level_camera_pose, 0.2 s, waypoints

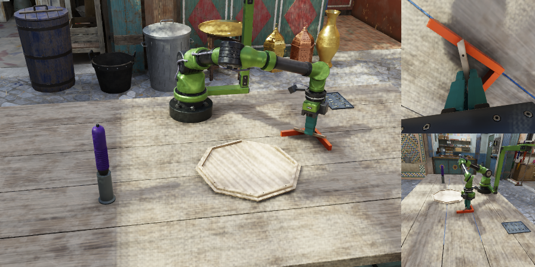R 388 732 1301, 0 100 0, 54 0 84, 9. Camera 1527, 0 50 87, 100 -1 0
R597683575500600500554500584009

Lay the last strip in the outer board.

R597683575500600500554500584000
